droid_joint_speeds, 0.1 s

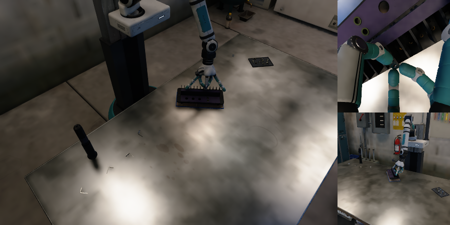R joints -14 51 104 -46 23 -73, 599 60 59, 20 -24 -95, -61 73 -31, 17, tips 0 -16 133, 107 -35 134, 9 14 133, -11 14 132, -107 -35 134. Torso joints 755. Base. Camera 1129 -772 973, -46 46 -76, 71 70 -1

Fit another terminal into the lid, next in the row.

[0.00, 0.02, 0.00, -0.02, -0.01, 0.02, 0.98, 0.000, 0.000, 0.000, 0.000, 0.000, 0.000, 0.000, 0.000, 0.000, 0.000, 0.000, 0.000, 0.009, 0.005, 0.004, 0.000, 0.000, 0.000, 0.00]
